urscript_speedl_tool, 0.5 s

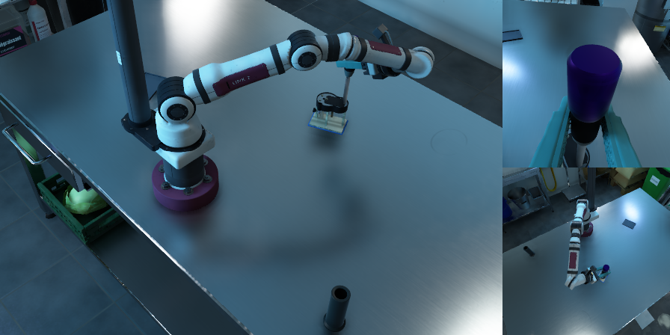R 258 884 1223, -55 48 68, 78 0 63, 29. Camera 1102, 1 73 69, 100 -1 0

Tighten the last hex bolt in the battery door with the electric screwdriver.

speedl(in_tool([-0.002, 0.000, 0.001, 0.00, 0.00, 0.00]), a=5)
rq_move(255)
